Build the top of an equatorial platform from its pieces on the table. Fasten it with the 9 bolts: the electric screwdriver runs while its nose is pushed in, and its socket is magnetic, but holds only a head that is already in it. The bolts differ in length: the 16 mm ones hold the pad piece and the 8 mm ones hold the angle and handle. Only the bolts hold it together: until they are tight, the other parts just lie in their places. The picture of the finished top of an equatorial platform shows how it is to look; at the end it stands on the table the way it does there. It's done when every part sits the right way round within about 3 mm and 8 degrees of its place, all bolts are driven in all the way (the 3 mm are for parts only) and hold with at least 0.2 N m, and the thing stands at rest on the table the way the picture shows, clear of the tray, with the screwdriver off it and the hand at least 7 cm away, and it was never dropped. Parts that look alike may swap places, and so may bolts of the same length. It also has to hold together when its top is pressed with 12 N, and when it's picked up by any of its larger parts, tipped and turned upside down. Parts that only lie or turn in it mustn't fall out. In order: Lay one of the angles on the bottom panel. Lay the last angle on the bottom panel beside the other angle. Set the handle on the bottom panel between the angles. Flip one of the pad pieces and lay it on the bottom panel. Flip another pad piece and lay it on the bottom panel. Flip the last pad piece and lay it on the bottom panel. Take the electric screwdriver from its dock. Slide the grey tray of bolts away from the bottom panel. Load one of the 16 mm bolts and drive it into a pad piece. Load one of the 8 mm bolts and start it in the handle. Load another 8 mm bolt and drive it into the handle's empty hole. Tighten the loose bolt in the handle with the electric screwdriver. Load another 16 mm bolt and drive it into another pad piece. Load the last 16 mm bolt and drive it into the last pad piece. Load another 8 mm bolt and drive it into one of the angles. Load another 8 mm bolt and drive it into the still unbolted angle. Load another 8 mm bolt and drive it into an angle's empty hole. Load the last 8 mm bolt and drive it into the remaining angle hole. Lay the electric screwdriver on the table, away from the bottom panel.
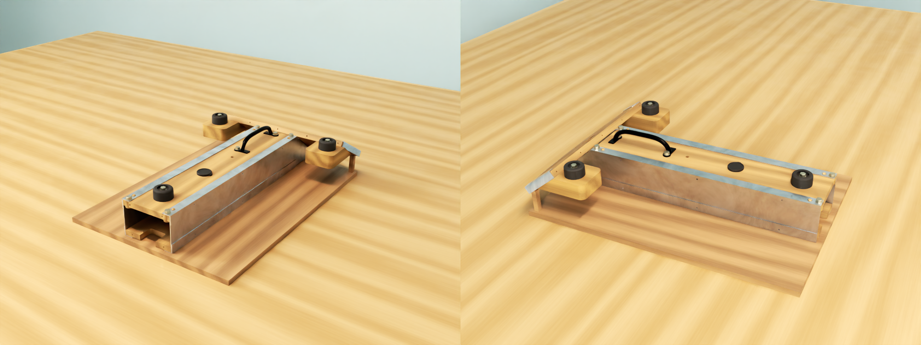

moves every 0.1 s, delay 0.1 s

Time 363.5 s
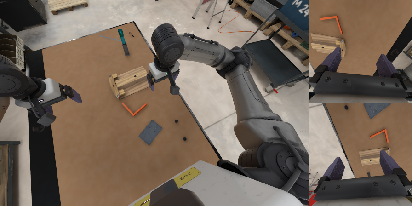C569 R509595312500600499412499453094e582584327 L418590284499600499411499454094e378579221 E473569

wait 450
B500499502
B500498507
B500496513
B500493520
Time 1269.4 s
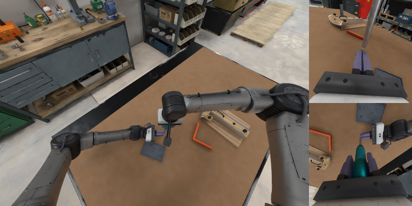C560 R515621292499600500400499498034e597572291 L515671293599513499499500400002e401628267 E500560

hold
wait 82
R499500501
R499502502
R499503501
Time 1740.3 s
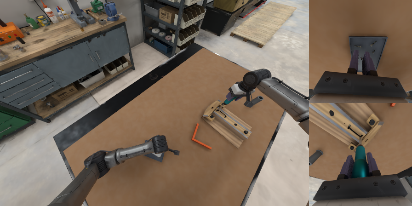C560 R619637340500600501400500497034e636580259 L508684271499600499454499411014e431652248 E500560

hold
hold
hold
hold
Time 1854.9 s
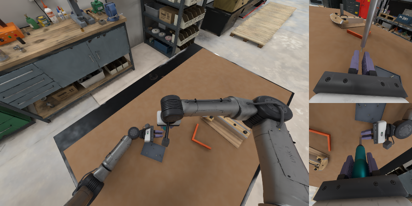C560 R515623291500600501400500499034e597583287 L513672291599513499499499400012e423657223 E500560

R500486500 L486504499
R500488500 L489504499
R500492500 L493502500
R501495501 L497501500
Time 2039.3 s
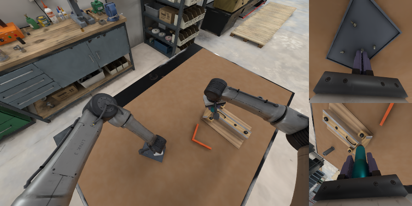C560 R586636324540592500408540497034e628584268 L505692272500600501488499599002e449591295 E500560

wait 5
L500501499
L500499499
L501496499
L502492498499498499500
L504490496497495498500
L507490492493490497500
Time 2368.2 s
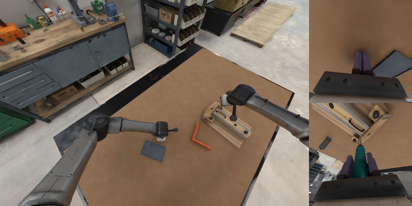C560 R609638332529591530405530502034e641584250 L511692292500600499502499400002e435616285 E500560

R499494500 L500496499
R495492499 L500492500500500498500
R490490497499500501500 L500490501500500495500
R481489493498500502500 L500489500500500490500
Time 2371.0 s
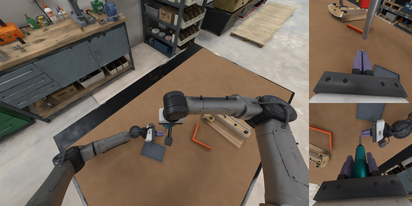C560 R516621292499600502400500497034e598585290 L515673292596527500501500400002e403640251 E500560

R499509500
R500506500
hold
hold
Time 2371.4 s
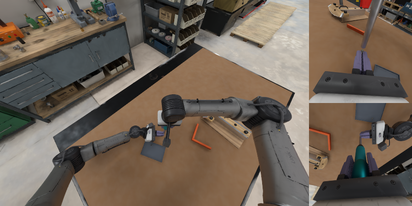C560 R515625292499600502400499497034e597587289 L515673292596527500501500400002e402640251 E500560

L500499500
hold
hold
hold
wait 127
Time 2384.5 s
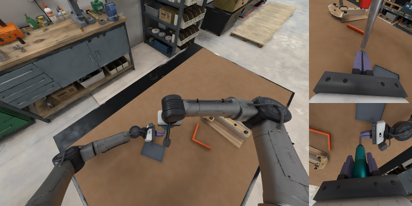C560 R515625292499600502400499497034e597587289 L515673292596527500501500400002e402640251 E500560

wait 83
R500500500
R500501500
R500503499
R499504499
R499504500
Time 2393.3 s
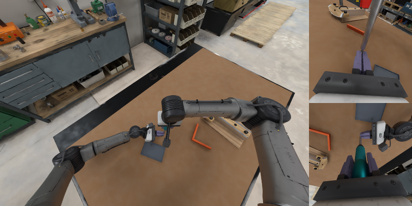C560 R515626292499600502400499497034e597588289 L515673292596527500501500400002e402640251 E500560

R499502500
R500501500
R500500500500500501500
hold
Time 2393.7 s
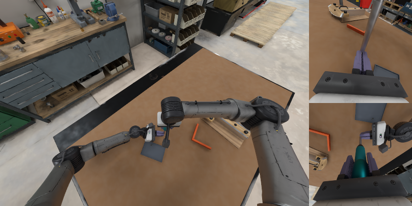C560 R515627292499600502400500497034e597589289 L515673292596527500500500400002e402640251 E500560

hold
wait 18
R500501501
R500503501
R500504500
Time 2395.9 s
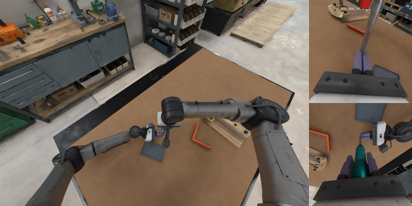C560 R515628292499600502400499497034e597589289 L515673292596527500501500400002e402640251 E500560

R500505500
hold
hold
hold
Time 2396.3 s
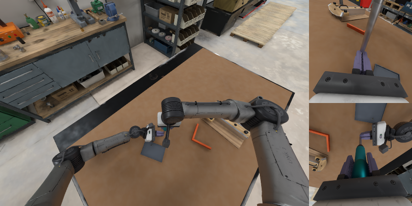C560 R515629292499600502400499497034e597590289 L515674292596527500501499400001e402640251 E500560

hold
hold
R500502500
R500499500
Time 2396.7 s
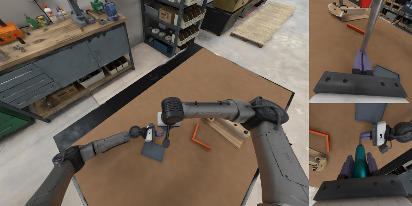C560 R515629292499600502400499497034e597590289 L515674292596527500500500400002e402640251 E500560

R500497500
R500498500
hold
hold
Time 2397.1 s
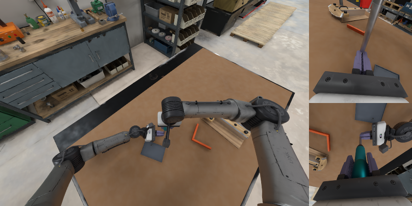C560 R515628292499600502400499497034e597589289 L515673292596527500500500400002e402640251 E500560

hold
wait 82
R500501500
R500503500
R500505500
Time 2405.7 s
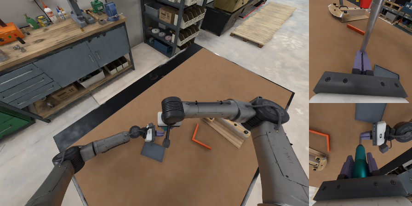C560 R515628292499600502400499497034e597590289 L515673292596527500501500400002e402640251 E500560

R500506500
hold
hold
hold
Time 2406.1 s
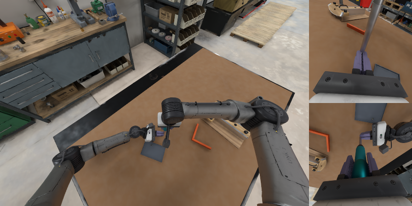C560 R515629292499600502400499497034e597590289 L515674292596527500500499400002e402640251 E500560

R499502500
R499499500
R499498500
R500499500
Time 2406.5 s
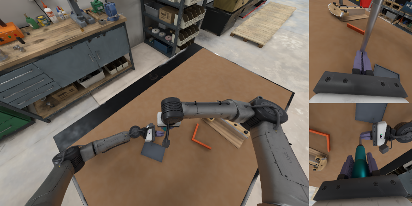C560 R515628292500600502400500497034e597590289 L515674292596527500500500400002e402640251 E500560

hold
hold
R499501500
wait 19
L501500500500500500514
L501500500500500500510
hold
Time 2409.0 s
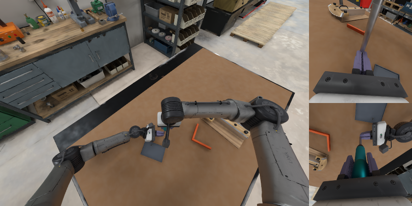C560 R515628292500600502400500497034e597590289 L515674292596527500501500400002e402640251 E500560

L500499501
hold
hold
hold
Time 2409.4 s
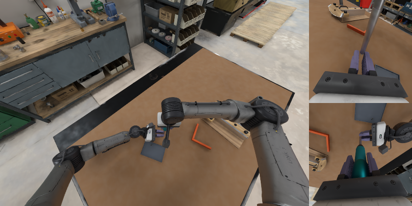C560 R515628292499600502400499497034e597590289 L515673292596527500500500400012e403640251 E500560

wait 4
L499500500
R500497500 L498500499
R500494500 L496501499
R500491500 L493502499
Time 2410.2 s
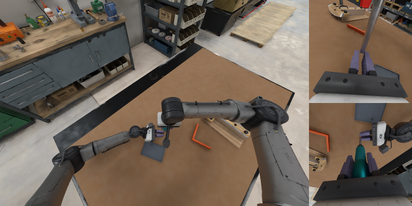C560 R515628292499600502400499497034e597590289 L514673292596527500501500400012e402640251 E500560

R500490500e499491502 L490503500
R499490499 L487503500
R500491499 L486504500
R500493500 L487503500
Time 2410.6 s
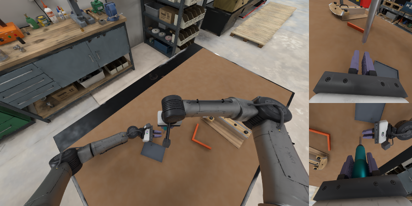C560 R515624292499600502400499497034e597587289 L510675292596527500501500400012e400640248 E500560

L491501501
L495500501
hold
R500499500
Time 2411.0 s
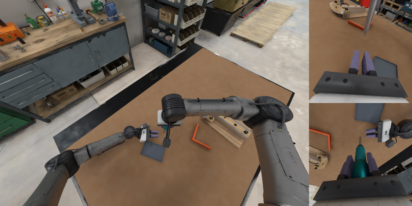C560 R515623292499600502400499497034e597586290 L506675292596527500501500400012e397640246 E500560

hold
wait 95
R503499501 L500500500501500501500
R507499503 L499500499502501503505
R514499506 L498501498505503507500
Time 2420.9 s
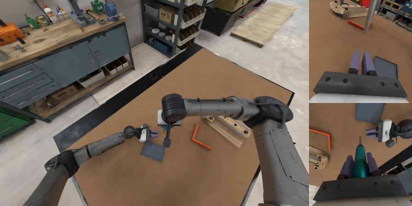C560 R515623292499600502400499497034e598586289 L506675292596528501501500400012e397640246 E500560

R520500510 L497501496508504512500
R528501512 L496500495511505516500
R534501512 L495499494513507519505
R536501513 L494499493514510521505e500455541
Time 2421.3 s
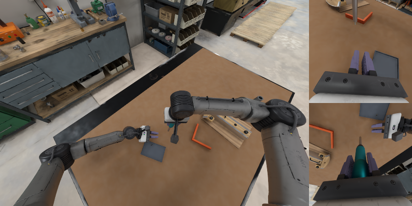C560 R524623296499600502400499497034e606586285 L505676290590543499494511401012e393630256 E500560

R537501515 L493501492514511523505
R538501517 L492503492514512524497
R542501519 L492503492514514525500
R544501519 L492503493513516526500
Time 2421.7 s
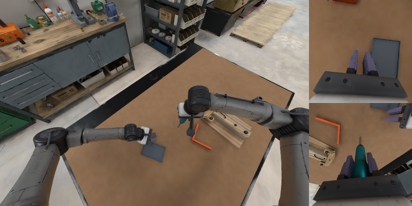C560 R540622301499600502400499499034e619582274 L502674285570571497470526408017e394614269 E500560

R543501518 L491503493511517527500
R542502517e521493479 L489504492509519527500e527480527
R542502517 L489504492507519526500
R542501517 L491504493505518525500
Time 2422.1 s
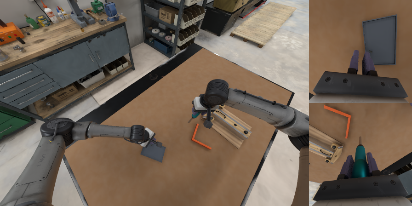C560 R559626311499600502400499497034e630583267 L498678283536593499439523424014e403610278 E500560

R539501516 L493506493503516521500
R538502516 L494509494501513516500
R539502517 L495510496500509511500
R541501517 L497509498500505507500
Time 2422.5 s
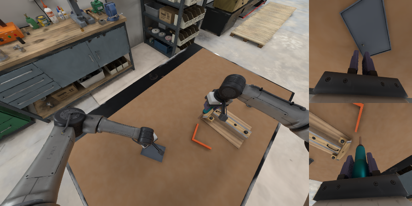C560 R577626319499600502400499497034e636581259 L494681280506600500419504442014e415605286 E500560

R543500517 L499508499
R543500518 L501506499
R540502518e503496496 L500503499
R537505517 L500501500
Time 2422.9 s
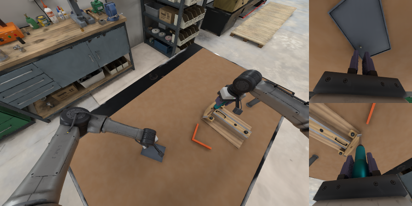C560 R595627327499600502400499497034e639581255 L494684279499600500416499445014e418606287 E500560

R532507516
R525509513
R516510509
R509510505
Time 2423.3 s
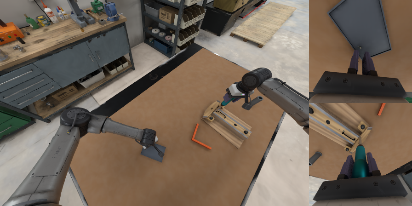C560 R609631333499600502400499497034e639581255 L494685279499600499416499445014e418606286 E500560

R504508502500500499500
R501505501
hold
hold
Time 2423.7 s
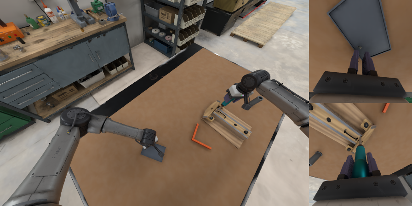C560 R612635335500600502400500497034e638582256 L494685279499600499416499445014e418606286 E500560

hold
hold
hold
hold
hold
hold
hold
R500499500
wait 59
R500501501
R500502501
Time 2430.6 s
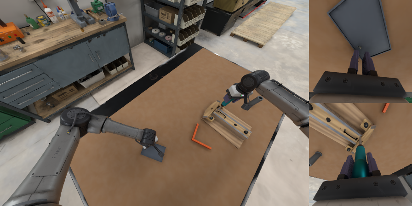C560 R612635335500600502400500497034e638582256 L494685279499600499416499445014e418606286 E500560

R500504501
R499505501
R499504501
R500503501
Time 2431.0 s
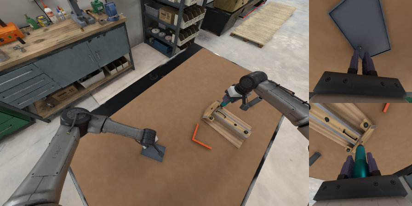C560 R611637335500600502400500497034e638583256 L494685279499600499416499445014e418606286 E500560

hold
R500502500
hold
R500502499
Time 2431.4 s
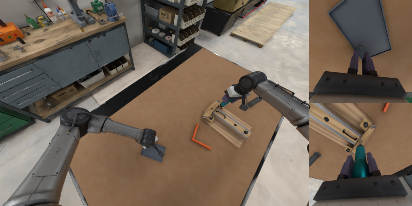C560 R611637335500600502400500497034e638584256 L494685279500600499416499445014e418606286 E500560

hold
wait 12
R500503499
R500504499
R499504498
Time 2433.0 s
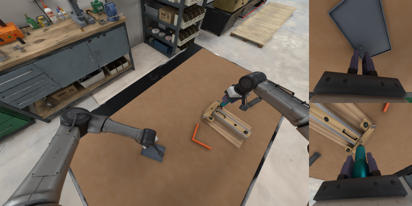C560 R611637335500600502400500497034e638584256 L494685279500600499416499445014e418606286 E500560

R499504498
R500504497
hold
hold
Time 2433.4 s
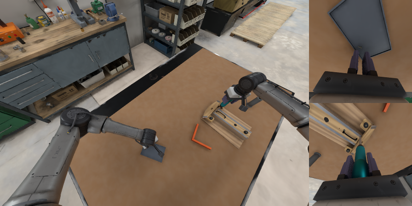C560 R611638335499600503400500497034e638584256 L494685279500600499416499445014e418606286 E500560

hold
hold
hold
hold
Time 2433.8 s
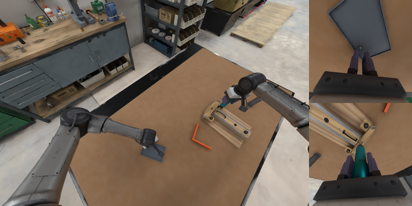C560 R611638335500600503400500497034e638584256 L494685279499600499416499445014e418606286 E500560

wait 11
R500502499
R500505499
hold
R499501499
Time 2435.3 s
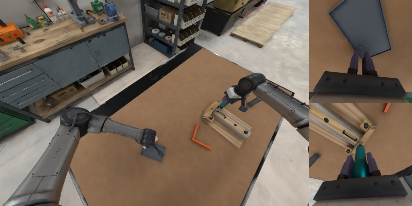C560 R611639335500600503400500497034e638584255 L494685279500600499416499445014e418606286 E500560

R499499500
hold
R499502501
hold
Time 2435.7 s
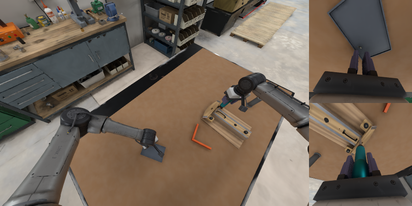C560 R611638335500600502400500497034e638584256 L494685279499600499416499445014e418606286 E500560

R500503500
R500504499 L499500500
R500504500
R500504500
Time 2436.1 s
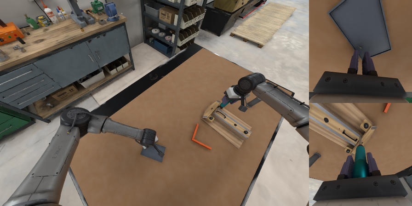C560 R611639335500600502400500497034e638584256 L494685279500600499416499445014e418606286 E500560

hold
R499504500
hold
hold
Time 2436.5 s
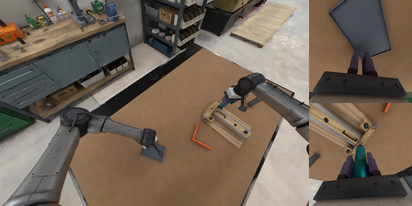C560 R611639335500600502400500497034e638584256 L494685279500600499416499445014e418606286 E500560

hold
hold
R500504500
hold
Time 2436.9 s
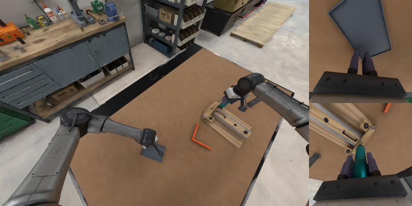C560 R611639335500600502400500497034e637584256 L494685279500600499416499445014e418606286 E500560

hold
hold
hold
R500504499
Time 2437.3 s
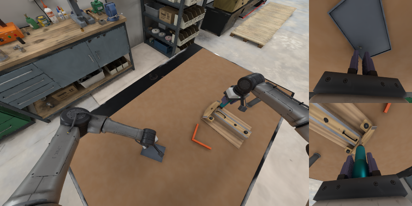C560 R611639335500600502400500497034e637584256 L494685279500600499416499445014e418606286 E500560

hold
R499504500
hold
hold
